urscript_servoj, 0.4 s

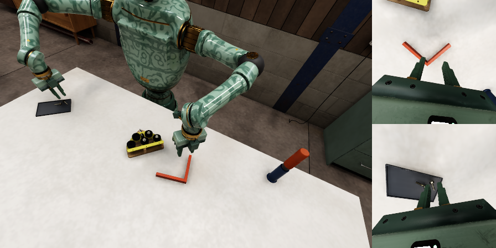R joints 109 50 -122 98 -100 77 121, 487 -283 52, -12 9 -99, -97 20 14, 18. L joints 125 67 -126 95 -108 89 -133, 497 435 133, 0 0 -100, -76 65 0, 43. Torso joints 252. Base. Camera 852 522 711, -63 -19 -75, -44 89 14
servoj([1.9021, 0.8763, -2.1253, 1.7019, -1.7500, 1.3420, 2.1110]) # right
rq_move(214) # right
servoj([2.1815, 1.1726, -2.2055, 1.6525, -1.8880, 1.5574, -2.3274]) # left
rq_move(155) # left
set_torso([0.252])
set_base([0.000, 0.000, 0.0000])

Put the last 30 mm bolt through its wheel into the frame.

servoj([1.8623, 0.8710, -2.1251, 1.6781, -1.7559, 1.3087, 2.1104]) # right
servoj([2.1814, 1.1741, -2.2050, 1.6530, -1.8871, 1.5561, -2.3283]) # left
